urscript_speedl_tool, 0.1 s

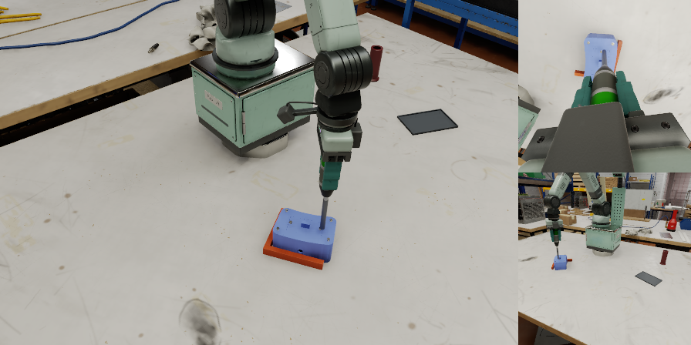R 132 600 694, -1 100 0, 2 0 -100, 34. Camera 816, 0 65 76, 100 0 0

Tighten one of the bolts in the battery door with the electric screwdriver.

speedl(in_tool([-0.008, -0.019, 0.014, 0.00, 0.00, 0.00]), a=5)
rq_move(255)
